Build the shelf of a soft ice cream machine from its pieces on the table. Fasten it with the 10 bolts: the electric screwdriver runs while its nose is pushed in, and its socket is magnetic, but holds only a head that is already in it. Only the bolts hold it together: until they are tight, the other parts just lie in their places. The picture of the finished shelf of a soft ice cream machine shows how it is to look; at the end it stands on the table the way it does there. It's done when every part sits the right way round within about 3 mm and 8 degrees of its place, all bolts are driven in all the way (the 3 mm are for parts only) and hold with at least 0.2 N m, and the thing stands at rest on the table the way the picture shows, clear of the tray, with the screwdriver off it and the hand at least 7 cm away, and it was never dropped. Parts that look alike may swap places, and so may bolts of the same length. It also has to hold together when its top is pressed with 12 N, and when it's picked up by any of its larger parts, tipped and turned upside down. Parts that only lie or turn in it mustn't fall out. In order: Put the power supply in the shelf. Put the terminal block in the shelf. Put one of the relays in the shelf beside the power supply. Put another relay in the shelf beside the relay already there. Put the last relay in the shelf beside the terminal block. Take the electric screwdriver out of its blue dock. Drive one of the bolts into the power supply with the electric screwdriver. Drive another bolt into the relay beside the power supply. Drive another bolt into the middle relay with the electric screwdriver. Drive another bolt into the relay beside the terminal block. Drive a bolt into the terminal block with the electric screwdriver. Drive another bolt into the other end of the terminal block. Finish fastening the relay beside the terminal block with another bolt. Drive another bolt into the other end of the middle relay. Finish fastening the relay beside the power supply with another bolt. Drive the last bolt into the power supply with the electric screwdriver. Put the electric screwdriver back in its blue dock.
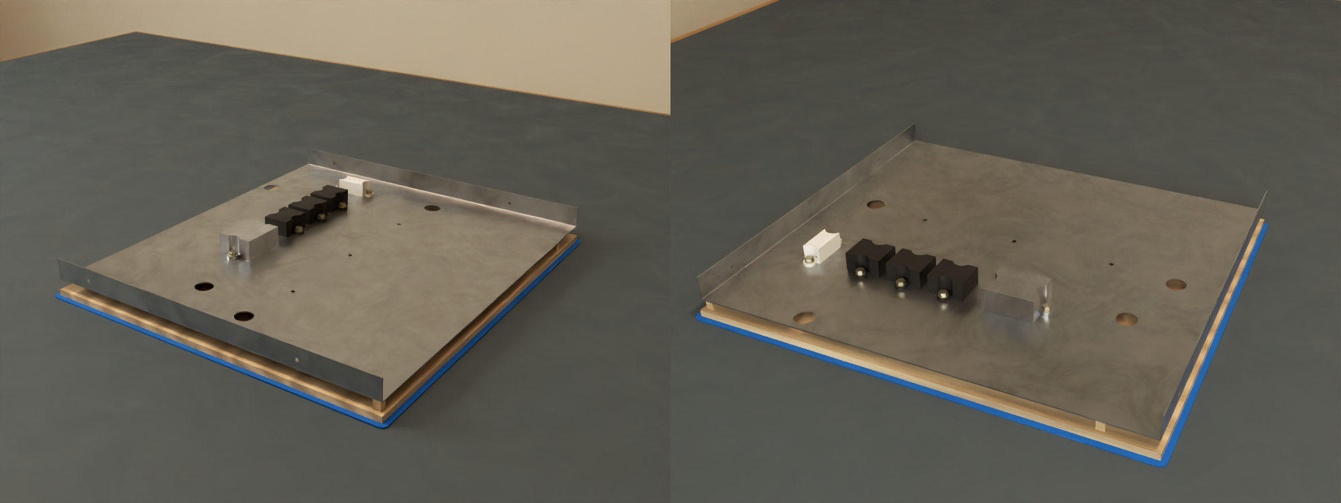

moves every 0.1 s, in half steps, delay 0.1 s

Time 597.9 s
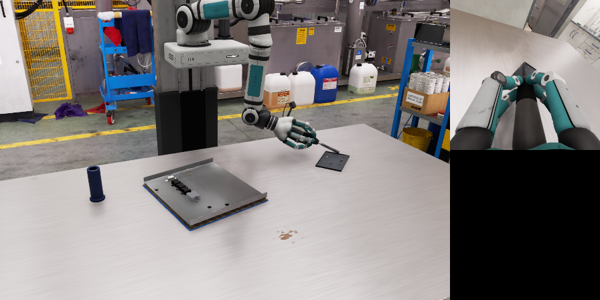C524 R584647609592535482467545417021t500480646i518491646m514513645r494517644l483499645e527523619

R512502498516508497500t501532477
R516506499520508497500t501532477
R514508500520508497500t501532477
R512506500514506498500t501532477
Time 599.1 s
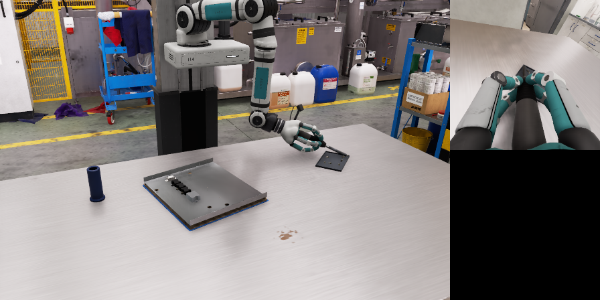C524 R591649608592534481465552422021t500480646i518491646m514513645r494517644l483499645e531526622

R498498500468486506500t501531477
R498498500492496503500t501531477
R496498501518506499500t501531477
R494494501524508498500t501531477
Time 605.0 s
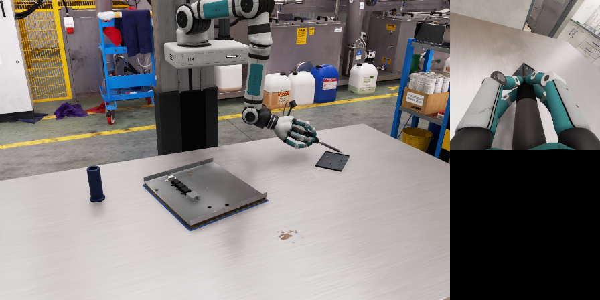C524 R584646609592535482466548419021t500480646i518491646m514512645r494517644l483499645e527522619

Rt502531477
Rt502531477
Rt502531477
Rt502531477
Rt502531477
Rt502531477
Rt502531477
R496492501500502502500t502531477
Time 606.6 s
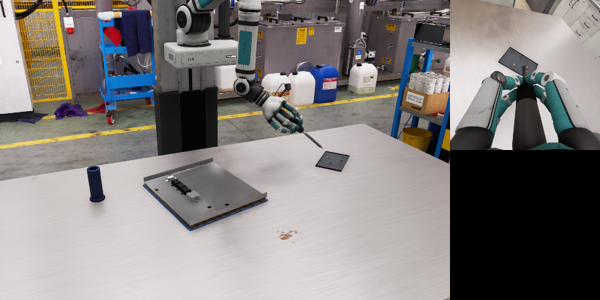C524 R563628601573560468440535428021t500480646i518491646m514512645r494517644l483499645e513489626

R411462467504524532500t502531477
R410466463505526530500t502531477
R411466459507526527500t502531477
R413468455508528525500t502531477
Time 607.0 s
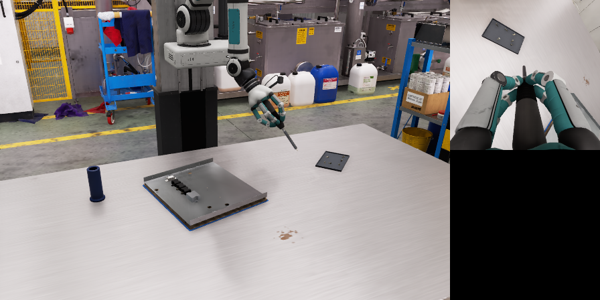C524 R544621593552575459422522441021t500480646i518491645m514512645r494517644l483499645e500474633

R412472453510530523500t502531477
R410478453512530522500t502531477
R412482451514530520500t502531477
R416484448515528518500t502531478m473470467
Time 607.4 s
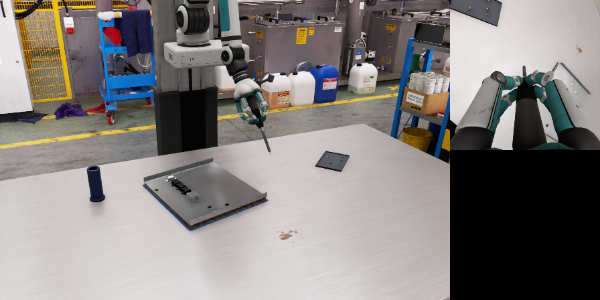C524 R527617584534584457410515458021t500480646i518491645m514512645r494517644l483499645e492468637

R417486446515526516500t502531478
R420486447513526514500t502531477
R428488450512522510500t502531477
R435490453512518508500t502531477
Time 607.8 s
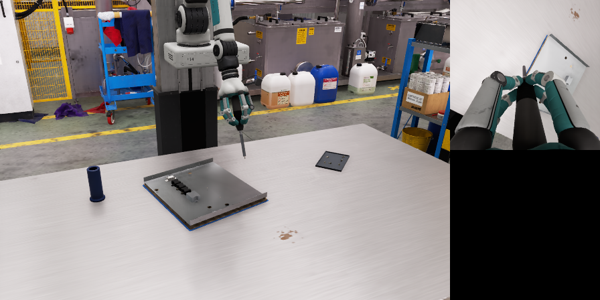C524 R510615573517591461403508477021t500480646i518491645m514512645r494517644l483499645e485466637

R430494447512518510500t502531478
R421494443514520510500t502531478
R414494440516522507500t502531478
R417494442516524507500t502531478
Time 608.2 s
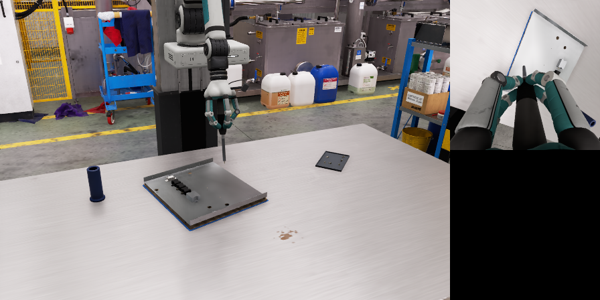C524 R495615563506595469400504492021t500480646i518491645m514512645r494517644l483499645e480468633

R419496443516526507500t502531478
R418502448517526505500t502531478
R416504448516526501500t502531478
R413506446514528500500t502531478
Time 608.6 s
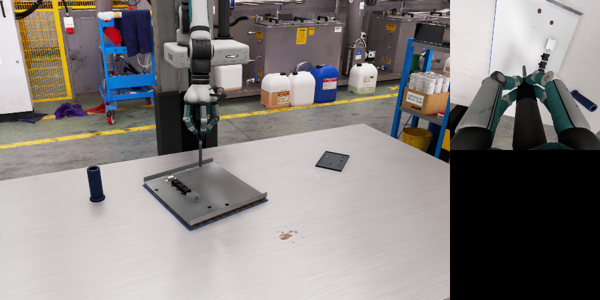C524 R478616551498598482401500510021t500480646i518491645m514512645r494517644l483499644e473472626

R418512448514528498500t502531478
R422522451511524496500t502531478
R438524460509518496500t502531478
R461518474506512499500t502531478
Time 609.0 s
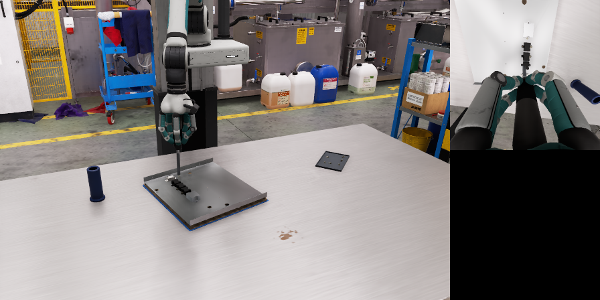C524 R461620540499600492404501529021t500480646i518491645m514512645r494517644l483499644e465481616

R482508489504506499500t502531478
Rt502531478
R498498502t502531478
R500498502498500500500t502531478
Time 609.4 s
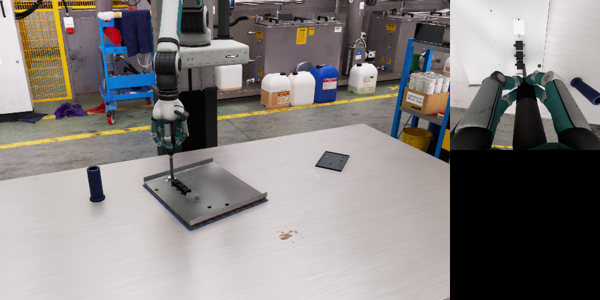C524 R457622538499600495405501533021t500480646i518491645m514512645r494517644l483499644e462486612

Rt502531478
R500496502t502531478
Rt502531478
Rt502531478
Rt502531478
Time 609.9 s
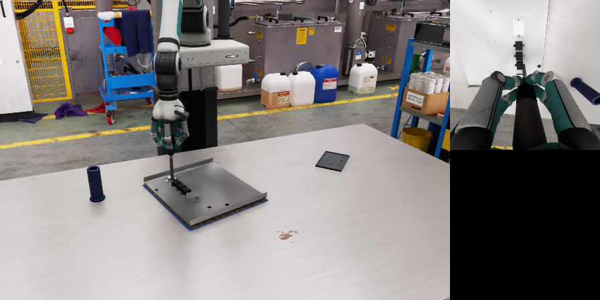C524 R457622538499600495406501533021t500480646i518491645m514512645r494517644l483499644e462486612

Rt502531478
Rt502531478
Rt502531478
Rt502531477
Rt502531477
Rt502531477
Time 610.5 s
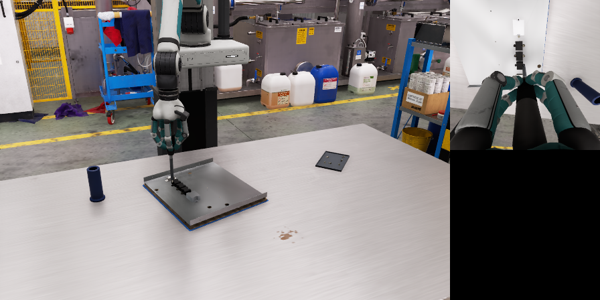C524 R457622538499600495406501533021t500480646i518491645m514512645r494517644l483499644e462486612

Rt502531477
Rt502531477
Rt502531477
Rt502531477
Rt502531477
Rt502531477
Rt502531477
Rt502531477
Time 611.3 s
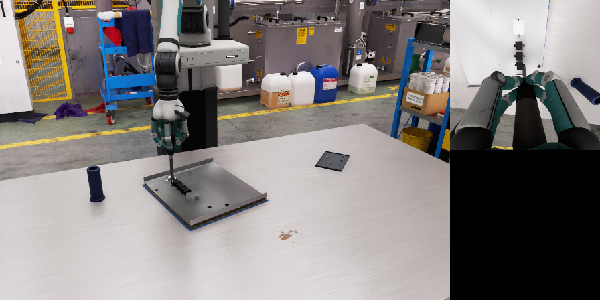C524 R457622538499600495406501533021t500480646i518491645m514512645r494517644l483499644e462486612

Rt502531477
Rt502531477
R500500500t502531477
R500502500t502531477
R498506502t502531477
R499506504t502531477
R499506504t502531477
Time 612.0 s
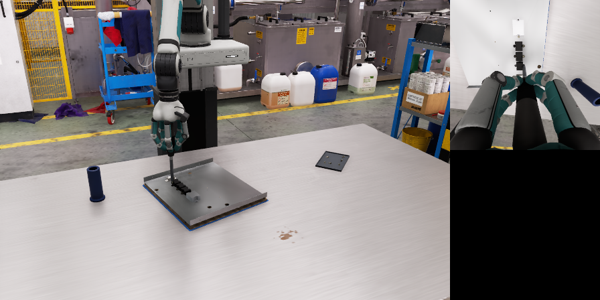C524 R457624538499600495406501533021t500480646i518491645m514512645r494517644l483499644e462487611

R500502502t502531477
R500500502t502531477
R500498502t502531477
Rt502531477
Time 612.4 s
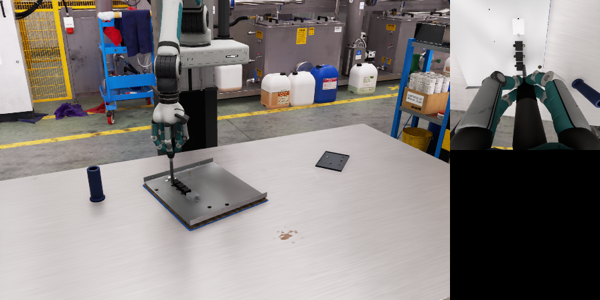C524 R457625538499600495406501533021t500480646i518491645m514512645r494517644l483499644e462488611

Rt502531477i460517463
Rt502531477l542505461
Rt502531477
Rt502531477
Rt502531477
R498500502t502531477
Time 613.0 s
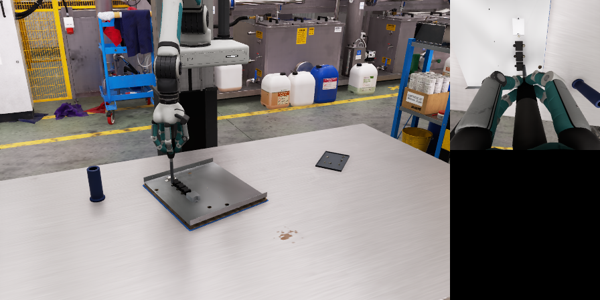C524 R457625538499600495406501533021t500480646i518490645m514512645r494517644l483499644e462488611

R498506502t502531477
R500510502t502531477
R500510502t502531477
R500510502t502531478l542505462
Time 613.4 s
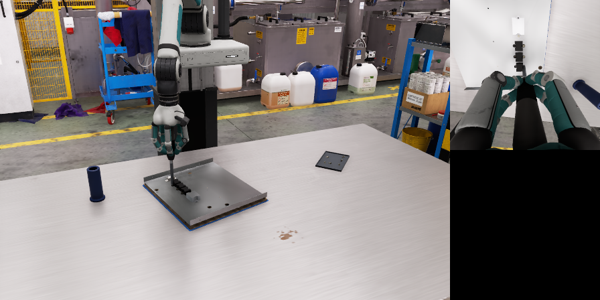C524 R457627538499600495406501533021t500480646i518490645m514512645r494517644l483499644e462489610

R501512504t502531478
Rt502531478
R499506506t502531478i461518463
R497508505t502531478
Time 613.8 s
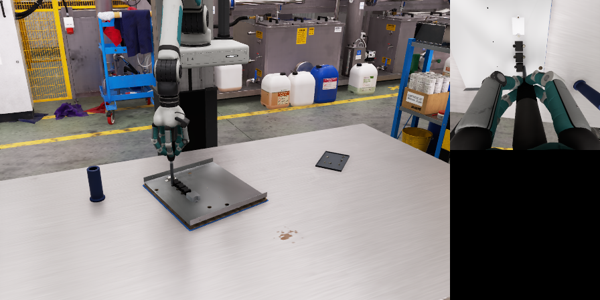C524 R457627538499600494406501533021t500480646i518490645m514512645r494517644l483499644e462489610

R496508503t502531478
Rt502531478
R498508502t502531478
R501508504t502531478
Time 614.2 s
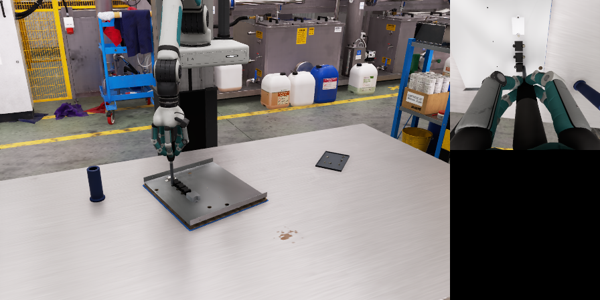C524 R457628538499600494405501533021t500480646i518490645m514512645r494517644l483499644e462489609

R501508504t502531478l542504462
Rt502531478
Rt502531478r518463463
Rt502531478m472471467
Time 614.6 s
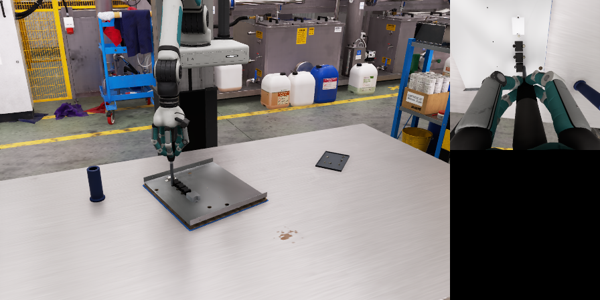C524 R457628538499600495406501533021t500480646i518490645m514512645r494517644l483499644e462490609

Rt502531478
Rt502530480i462517466m473472470r517464466l540504465
R499512504t502525485i468516474m477477478r514468474l535503473
R499518504t502520489i474514481m481483485r510473481l530501480
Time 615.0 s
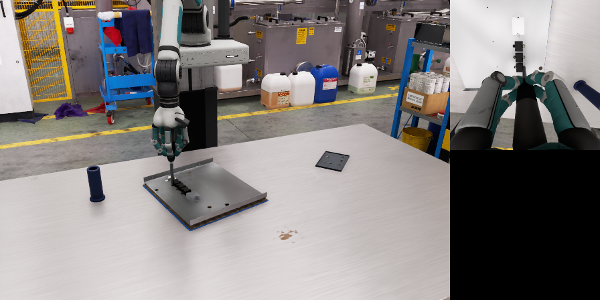C524 R457628538499600494406501533021t500480646i518490645m514512645r494517644l483499644e462490609

R499522504t502517491i477513485m483486488r508476484l526500484
R499524504t500516491i479510487m484485487r508481488l521501488
R499526506t500515492i481509489m486486489r508483490l519501490
Rt500514493i483509490m487487490r507484491l518501491
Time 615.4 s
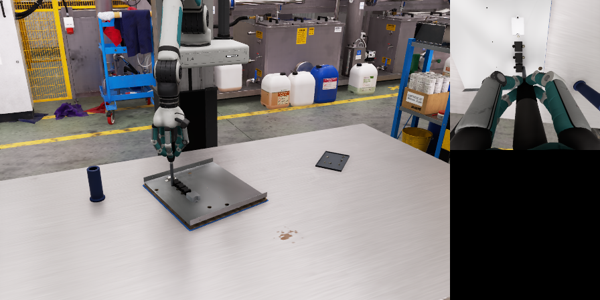C524 R457628538499600494406501533022t500480646i518491646m513513645r493517644l482499645e462490609

Rt500513493i484508491m488488491r506485492l517501492
R499528506i485508491m488489491l516500492
Rt500512494i485508492m488489492r505486493
Ri486508492m489490492l516500493
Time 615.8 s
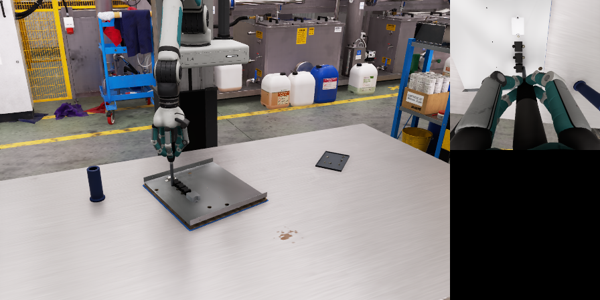C524 R457628538499600494406501533022t500480646i518491646m514513645r493517645l482499645e462490609

R499528506l515500493
hold
R499528506t500511494m489490493
Rt500511495r505487494
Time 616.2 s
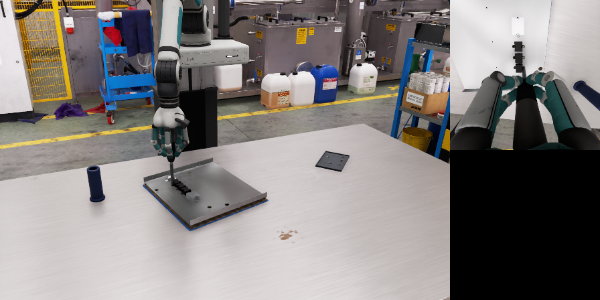C524 R457628538499600494405501533023t500480646i518491646m513513645r492517645l482499645e462490609

R499530506
Ri487507493l515500494
R499528508
hold
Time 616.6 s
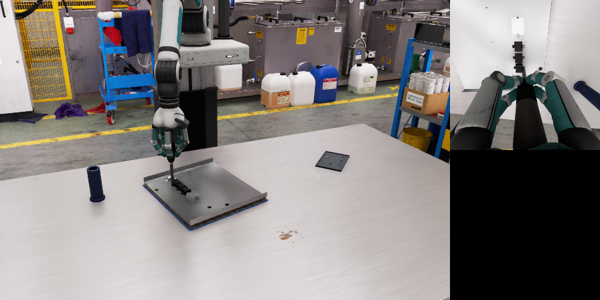C524 R457628538499600494405501532023t500480646i518489646m515512645r494518645l482500645e462490609

R499528506
hold
hold
hold
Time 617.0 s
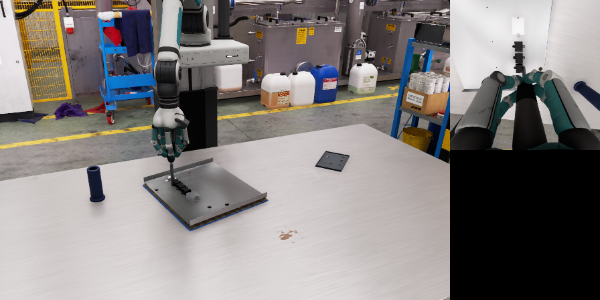C524 R457629538499600494405501532023t500479647i516487645m516511645r496518644l482503644e462490609

hold
hold
hold
R499530506t500508496i491506496m492494496r502491496l510499496
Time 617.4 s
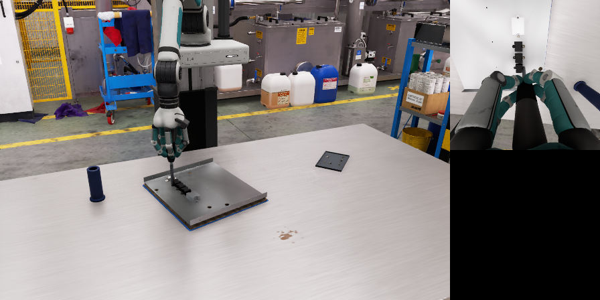C524 R457629538499600493405501533023t500479647i516487645m516511645r496518644l482503644e462490609

Rt500502499i498502499m497498499r500497499l503499499
Rt500499500i501500500m500501500r499500500l500499500
Rm500501500r499500500l500499500
Rt500499500i501501500m500501500r499500500l499499500
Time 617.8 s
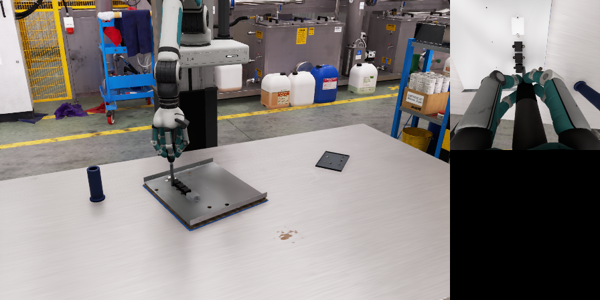C524 R457629538499600494405501533026t500478647i517485645m518511645r496519644l481503644e462490609

Ri501501500m500501500r499501500l499499500
Rt500497500i504500500m501503500r498503500l497498500
Rt500496500i505500500m502504500r497503500l496498500
hold
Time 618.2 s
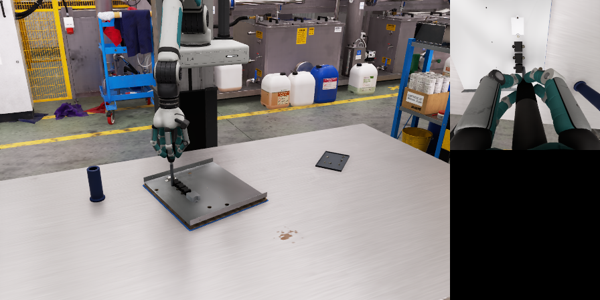C524 R457629538499600493405501533030t500475647i520485645m518513645r494521644l479502644e462490609

Ri502502501m500503501r496501501l497496501
Ri502504501m498504501r495499502l498494502
Ri502505501m497504501r494499502l499493502
Rm497504500r495499501
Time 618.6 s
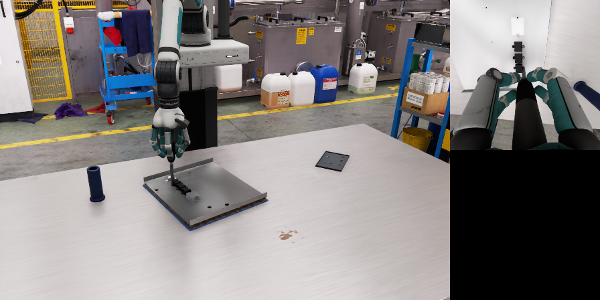C524 R457629538499600493406501533035t500473647i523488646m518518646r489522646l475497646e462490609

Ri501502500m498503500l500497500
Rt500503499i499502500m498500500r499498500l502499500
Rt500507499i495503500m496496500r502495500l505500500
Rt500509500i492504500m495493500r505492500l508502500
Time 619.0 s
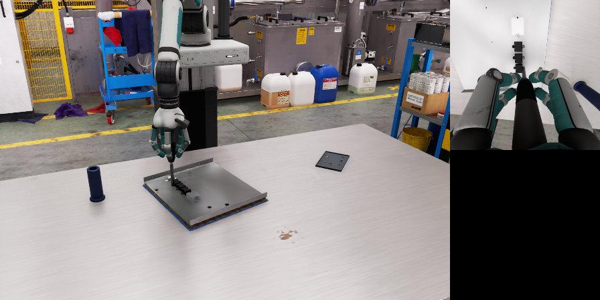C524 R457629538499600493406501533034t500474647i524492647m515520646r486520646l476493646e462490609

Rt500504500i495502500m497497500r503496500l504501500
Rt500498500i500500499m500501500r503496500l505501500
R499528508t500509495i487504493m493491494r507491494l511503494
Rt500522487i470510480m483476481r517476480l528509480
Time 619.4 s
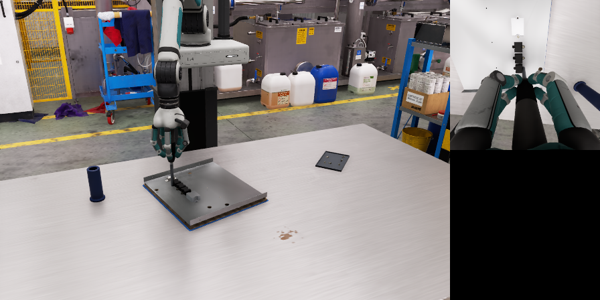C524 R457629538499600493405501533026t500478647i521493647m512517646r489516647l481494647e462490609

Rt500533478i458514464m475466466r524466464l540513464
Rt500533475i457514460m475465462r525465461l541514461
Rt500533476i457514461m475465463r525466462l540513462
hold
